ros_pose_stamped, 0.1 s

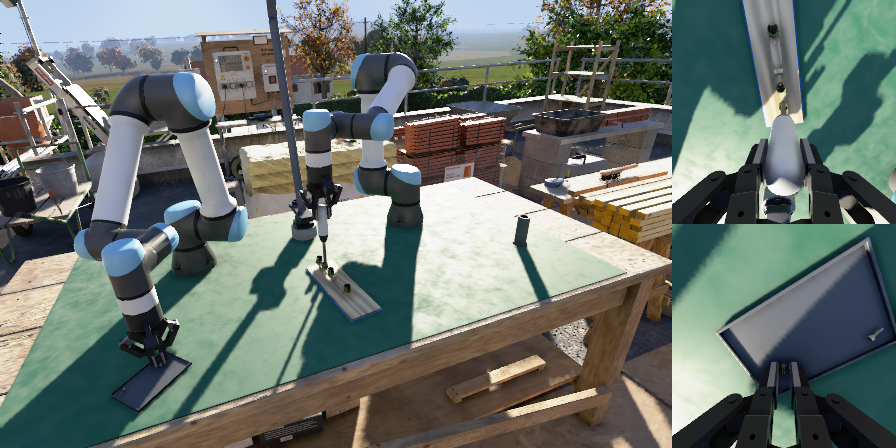R 522 -511 35, -1 0 -100, 21 -98 -1, 11. L 305 -14 222, 2 -2 -100, 0 -100 2, 31. Camera 1313 -317 676, -85 29 -43, 35 94 -5
right_pose: {position: {x: 0.5222, y: -0.5111, z: 0.0346}, orientation: {x: -0.994, y: -0.105, z: 0.005, w: 0.003}}
right_gripper: {position: 0.0113}
left_pose: {position: {x: 0.3052, y: -0.0136, z: 0.2222}, orientation: {x: 1.000, y: -0.001, z: 0.008, w: 0.008}}
left_gripper: {position: 0.0314}

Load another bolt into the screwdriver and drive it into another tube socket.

right_pose: {position: {x: 0.5192, y: -0.5111, z: 0.0446}, orientation: {x: -0.994, y: -0.106, z: 0.004, w: 0.003}}
left_pose: {position: {x: 0.3053, y: -0.0136, z: 0.2233}, orientation: {x: 1.000, y: -0.001, z: 0.011, w: 0.008}}
left_gripper: {position: 0.0218}
